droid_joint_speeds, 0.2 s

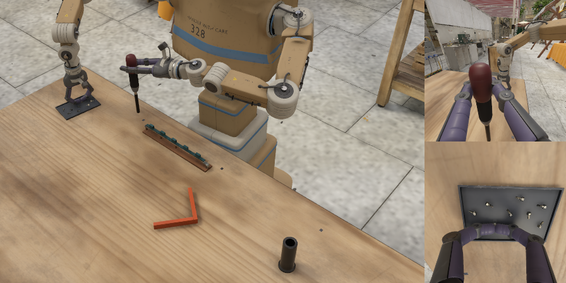R joints 96 60 -119 92 -64 1 140, 366 -455 1, 0 -1 -100, 95 -31 0, 0, tips 0 -8 130, 0 6 130. L joints 74 23 -79 111 -14 -7 166, 374 -130 305, 14 -98 -11, -99 -14 1, 18, tips 0 -6 151, 0 -41 157. Torso joints 443. Base. Camera 1352 844 1178, -61 -42 -67, -56 83 -1

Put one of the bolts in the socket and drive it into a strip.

[0.06, 0.02, 0.02, 0.01, -0.08, 0.08, -0.05, 1.00, 0.000, 0.000, 0.000, 0.000, 0.000, 0.000, 0.00, 0.00, 0.00, 0.00, 0.00, 0.00, 0.00, 0.97, 0.000, 0.000, 0.000, 0.000, 0.000, 0.000, 0.000, 0.000, 0.000, 0.00]
